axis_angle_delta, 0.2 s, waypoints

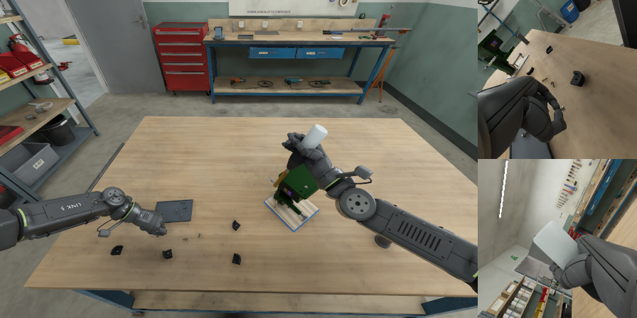R 506 -126 384, 28 89 35, 96 -28 -5, 0, tips 14 44 98, 17 47 105, 4 36 100, -11 42 104, -24 56 92. L 427 284 22, 0 -5 -100, 10 99 -5, 0, tips 15 -34 90, 16 -46 90, 6 -38 54, -9 -36 48, -19 -35 44. Base. Camera 136 0 671, 72 0 -69, 0 -100 0

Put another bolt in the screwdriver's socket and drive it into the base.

right position: -0.8 2.4 -0.5; rotation: 0.99 0.03 0.12 12.1; thumb: 0.8 2.8 -2.3; index: -0.1 -2.9 -1.7; middle: 0.0 0.0 0.0; ring: 0.0 0.0 0.0; little: 0.0 -0.1 0.0
left position: -0.2 -1.1 0.7; rotation: -0.54 0.08 0.84 9.3; thumb: 0.0 -0.1 -0.1; index: 0.0 0.2 -0.1; middle: 0.0 0.0 0.0; ring: 0.0 0.0 0.0; little: 0.0 0.0 0.0
base: 0.0 0.0 0.0
